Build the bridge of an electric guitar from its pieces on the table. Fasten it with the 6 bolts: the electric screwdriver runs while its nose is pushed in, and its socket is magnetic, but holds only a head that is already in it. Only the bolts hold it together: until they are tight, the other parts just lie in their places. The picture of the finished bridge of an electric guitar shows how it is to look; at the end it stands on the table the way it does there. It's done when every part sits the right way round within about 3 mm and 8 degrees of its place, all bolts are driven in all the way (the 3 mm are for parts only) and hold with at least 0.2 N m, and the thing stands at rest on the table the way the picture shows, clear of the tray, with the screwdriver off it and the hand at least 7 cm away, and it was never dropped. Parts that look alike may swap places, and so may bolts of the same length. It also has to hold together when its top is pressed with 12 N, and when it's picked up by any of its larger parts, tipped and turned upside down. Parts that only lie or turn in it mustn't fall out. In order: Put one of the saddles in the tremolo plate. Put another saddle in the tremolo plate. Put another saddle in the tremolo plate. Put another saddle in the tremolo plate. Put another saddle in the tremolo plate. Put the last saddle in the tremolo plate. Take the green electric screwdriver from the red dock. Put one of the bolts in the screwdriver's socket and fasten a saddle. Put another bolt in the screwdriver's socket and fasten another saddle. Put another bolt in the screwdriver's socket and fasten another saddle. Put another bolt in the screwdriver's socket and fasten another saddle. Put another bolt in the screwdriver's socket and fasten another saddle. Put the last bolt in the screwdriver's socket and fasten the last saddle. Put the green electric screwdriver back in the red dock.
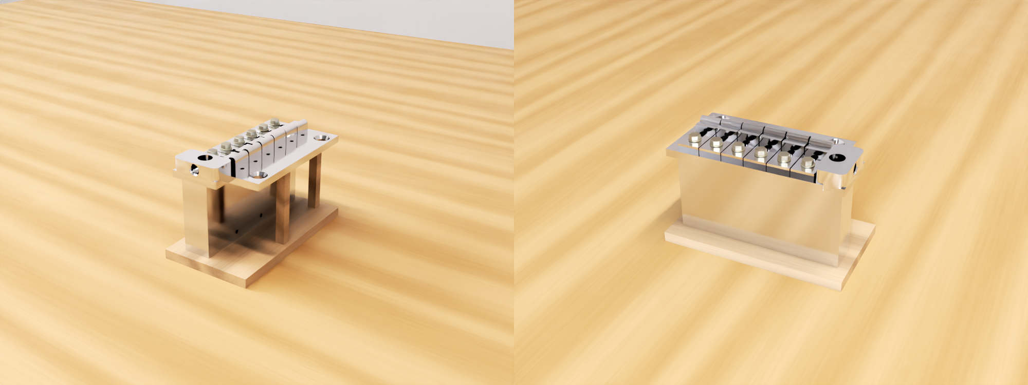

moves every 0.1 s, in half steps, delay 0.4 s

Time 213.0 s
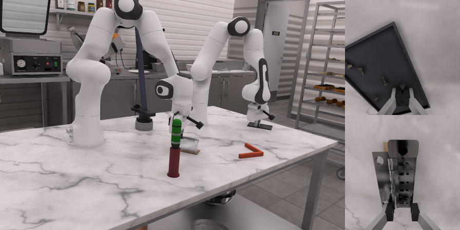C514 R515611578500600500465500406027e446474606 L642625701500600500427500432002e593476687

R502472499
R506458492500498500500
R517450480500494500534
R536448456500488500500
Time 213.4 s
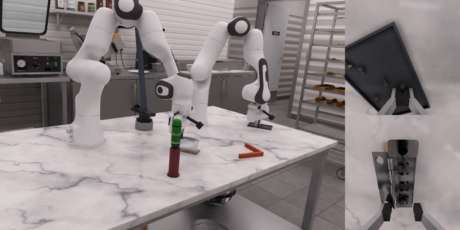C514 R515611577500600500465500406036e446474606 L642625701500600500427500432002e593476687

R552450435500482500500
R562454422500480500500e522508489
R564460417500478500500
R558462414500476500500
